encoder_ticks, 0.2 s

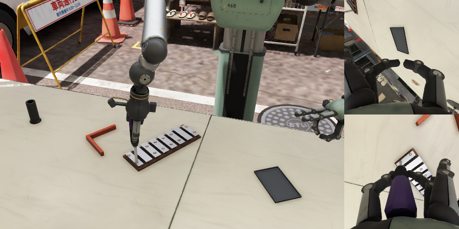R joints 95 13 -130 44 -68 22 -77, 699 -277 145, 3 -15 -99, -93 -36 3, 20, tips 0 -21 144, 23 87 142, 0 17 144, -23 78 145. L joints 47 82 -74 109 -26 6 38, 530 323 142, 49 -52 -70, -11 76 -64, 6, tips 0 13 129, 23 -103 129, 0 -11 130, -23 -100 132. Torso joints 770. Base. Camera 1503 81 808, -80 -23 -56, -28 96 1
3124,2192,572,2546,1274,2303,1176,20,0,-21,144,23,87,142,0,17,144,-23,78,145,2585,2981,1212,3293,1757,2113,2477,6,0,13,129,23,-103,129,0,-11,130,-23,-100,132,770,0,0,2048

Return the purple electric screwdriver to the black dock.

3118,2189,568,2539,1276,2307,1173,5,0,2,135,23,89,140,0,-16,126,-23,78,145,2586,2980,1212,3292,1756,2113,2478,6,0,12,129,23,-102,129,0,-11,130,-23,-103,128,770,0,0,2048
